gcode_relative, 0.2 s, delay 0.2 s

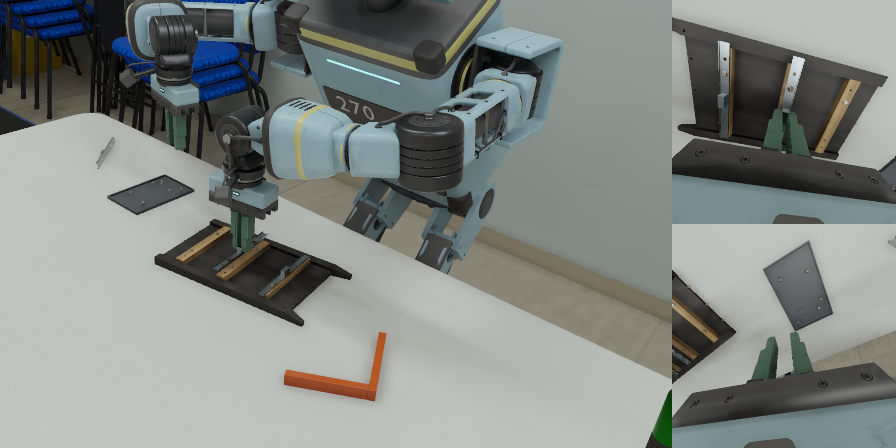R 399 -270 894, 0 0 -100, -24 -97 0, 19. L 479 -1 814, 1 0 -100, 18 -98 0, 7. Base. Camera 1208 744 1461, -69 -52 -50, -63 77 8

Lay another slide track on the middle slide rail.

T1 G91 G1 X-2.5 Y-11.8 Z-4.1 A0.2 B0.1 C9.8 S19.1
T2 G91 G1 X0.1 Y1.0 Z-2.9 A0.0 B0.0 C0.0 S0.2
